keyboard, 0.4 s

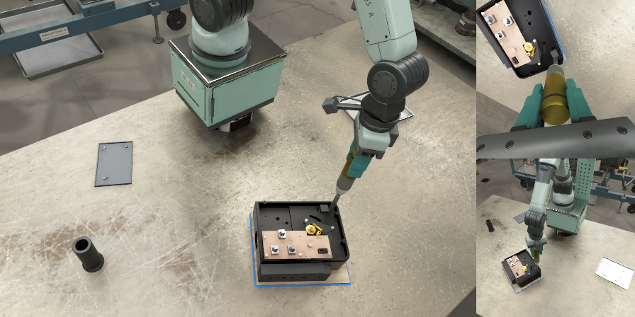R 293 588 443, 1 100 -8, 18 7 98, 33. Camera 829, 6 80 60, 100 -8 0

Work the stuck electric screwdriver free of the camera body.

> f3 x33
